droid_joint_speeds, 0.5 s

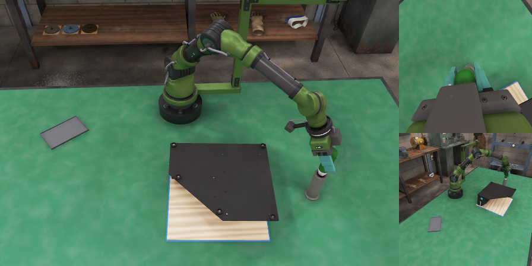R joints -25 37 24 75 -19 51 -33, 425 420 180, 20 43 -88, 90 -43 0, 40. Camera 1041 -29 1005, -67 7 -74, 8 100 3

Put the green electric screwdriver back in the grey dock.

[0.01, 0.02, 0.00, 0.05, 0.01, -0.07, 0.02, 0.68]
